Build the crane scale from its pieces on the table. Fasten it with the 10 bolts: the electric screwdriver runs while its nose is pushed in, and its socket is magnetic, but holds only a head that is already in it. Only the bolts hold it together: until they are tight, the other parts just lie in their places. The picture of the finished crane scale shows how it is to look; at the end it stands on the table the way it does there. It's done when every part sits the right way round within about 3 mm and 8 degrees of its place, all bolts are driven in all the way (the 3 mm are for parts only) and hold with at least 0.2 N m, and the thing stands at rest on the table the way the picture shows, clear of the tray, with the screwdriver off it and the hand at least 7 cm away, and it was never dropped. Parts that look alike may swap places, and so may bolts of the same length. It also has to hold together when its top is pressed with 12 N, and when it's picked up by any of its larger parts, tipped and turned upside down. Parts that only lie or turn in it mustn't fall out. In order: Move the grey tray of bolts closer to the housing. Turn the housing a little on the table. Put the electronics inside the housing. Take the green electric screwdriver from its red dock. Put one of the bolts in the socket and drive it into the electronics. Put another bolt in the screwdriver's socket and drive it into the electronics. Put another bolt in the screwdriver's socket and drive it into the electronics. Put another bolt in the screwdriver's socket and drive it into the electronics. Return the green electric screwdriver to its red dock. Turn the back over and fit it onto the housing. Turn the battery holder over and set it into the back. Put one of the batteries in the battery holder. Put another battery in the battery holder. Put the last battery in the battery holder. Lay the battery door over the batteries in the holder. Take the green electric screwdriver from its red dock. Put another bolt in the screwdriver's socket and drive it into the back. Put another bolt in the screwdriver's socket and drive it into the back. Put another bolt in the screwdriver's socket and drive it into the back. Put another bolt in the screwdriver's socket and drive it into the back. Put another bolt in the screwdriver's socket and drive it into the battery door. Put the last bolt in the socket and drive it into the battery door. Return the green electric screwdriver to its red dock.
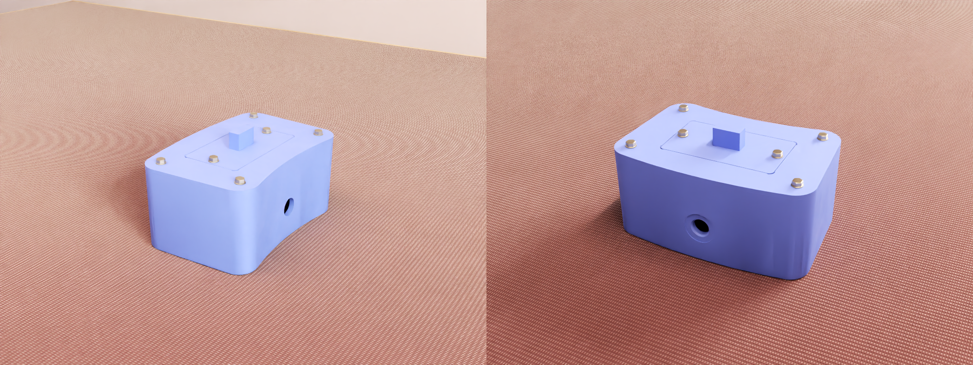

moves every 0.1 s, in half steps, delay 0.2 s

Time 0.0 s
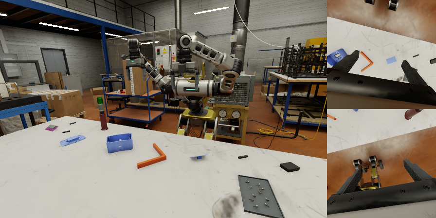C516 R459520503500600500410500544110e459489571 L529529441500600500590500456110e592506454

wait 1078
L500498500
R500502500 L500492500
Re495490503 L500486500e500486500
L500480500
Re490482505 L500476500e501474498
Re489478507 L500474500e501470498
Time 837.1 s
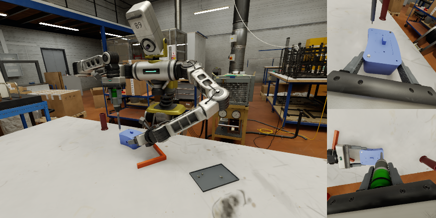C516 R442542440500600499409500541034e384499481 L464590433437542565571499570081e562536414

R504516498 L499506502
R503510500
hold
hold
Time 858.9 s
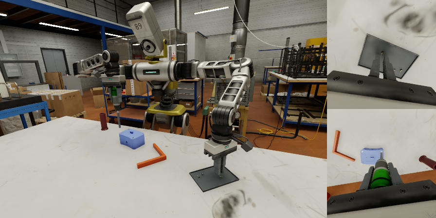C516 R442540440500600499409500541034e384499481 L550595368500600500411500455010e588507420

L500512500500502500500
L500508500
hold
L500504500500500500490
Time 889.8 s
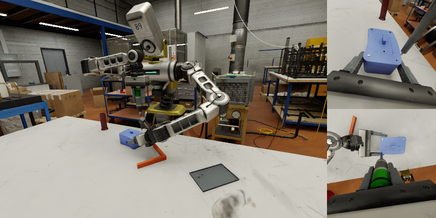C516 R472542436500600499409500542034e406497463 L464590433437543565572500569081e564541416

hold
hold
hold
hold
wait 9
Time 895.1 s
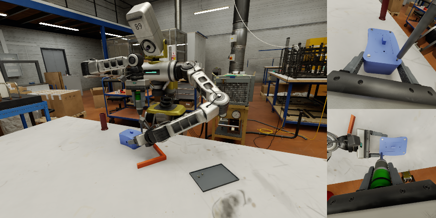C516 R472546436500600499409500542034e405499463 L464590433437543565572500569081e563542416

hold
hold
hold
hold
hold
hold
hold
hold
R501500498
hold
hold
R500498500
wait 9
R500502500
R500506500
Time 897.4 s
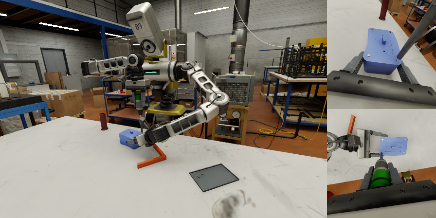C516 R472546435500600499409500542034e405499463 L464590433437543565572500569081e563542416

R500506500
R500504500
R498504499
R498504499
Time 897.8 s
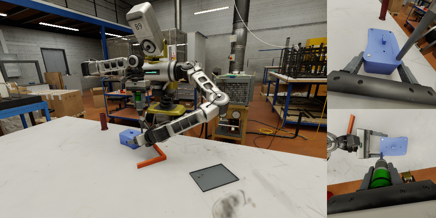C516 R472547436500600499409500542034e405500463 L464590433437543565572500569081e563542416

R500504500
R500506500
hold
R500506500
R500508500
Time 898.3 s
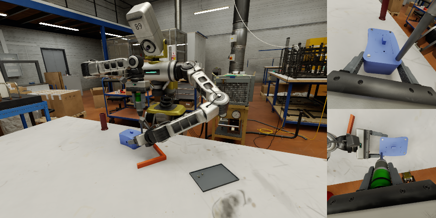C516 R472548436500600499409500542034e405500463 L464590433437543565572500569081e563542416

hold
hold
hold
R501508498
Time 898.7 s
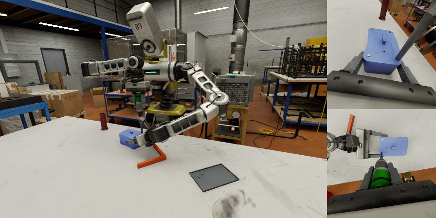C516 R472548436500600498409500542034e405500463 L464590433437543565572500569081e563542416

hold
hold
R500508500
hold
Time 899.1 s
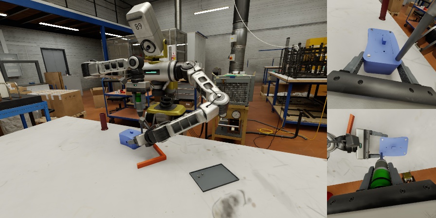C516 R472548435499600499409500542034e406500463 L464590433437543565572500569081e563542416

hold
hold
hold
hold
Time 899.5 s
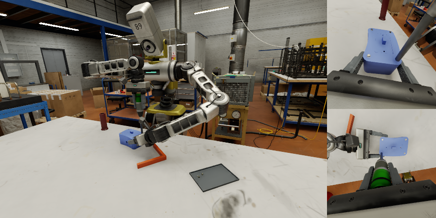C516 R472549436499600499409500542034e405500463 L464590433437543565572500569081e563542416

R498508499
hold
hold
hold
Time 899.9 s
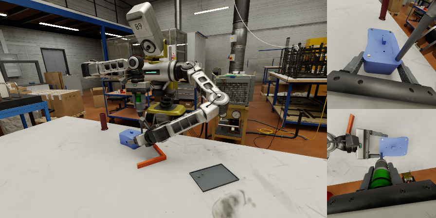C516 R472549435500600499409500542034e405501463 L464590433437543565572500569081e563542416

R500508500
hold
hold
hold
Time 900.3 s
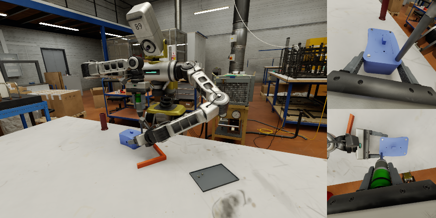C516 R472549436500600499409500542034e405501463 L464590433437543565572500569081e563542416

hold
hold
hold
hold
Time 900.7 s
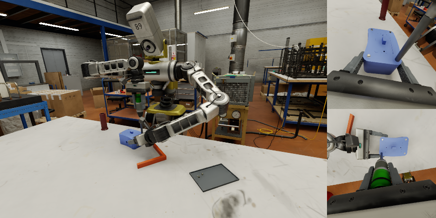C516 R472549436500600499409500542034e405501463 L464590433437543565572500569081e563542416

hold
hold
R500508500
hold
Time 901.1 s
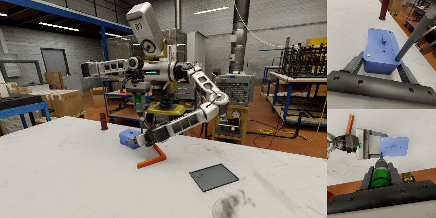C516 R472549436500600499409500542034e405501463 L464590433437543565572500569081e563542416

hold
hold
hold
hold
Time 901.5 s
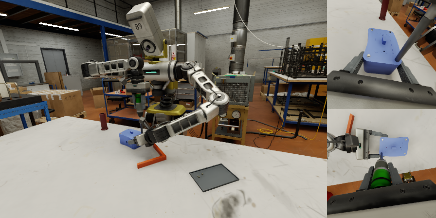C516 R472549436500600499409500542034e405501463 L464590433437543565572500569081e563542416

hold
hold
hold
hold
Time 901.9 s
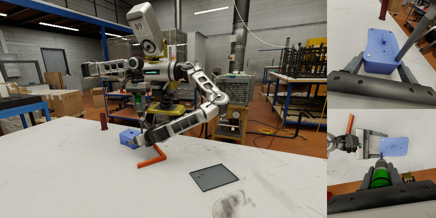C516 R472549436500600499409500542034e405501463 L464590433437543565572500569081e563542416

hold
Re501522498
Le502502501
hold
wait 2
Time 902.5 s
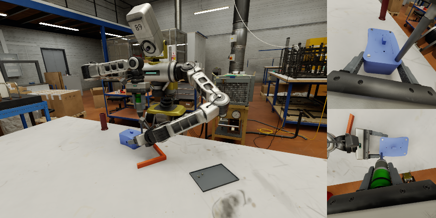C516 R472549436500600499409500542034e405502463 L464590433437543565572500569081e563542416

hold
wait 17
R500502500
R500492500
R500476500
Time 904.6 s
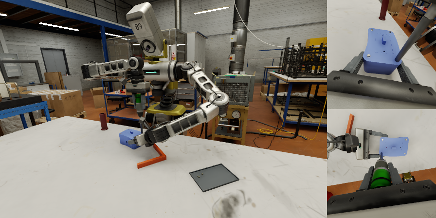C516 R472549436500600498409500542034e405502463 L464590433437543565572500569081e563542416

R503458500
R503454500
R498468499 L500506500500500500519
R497482497
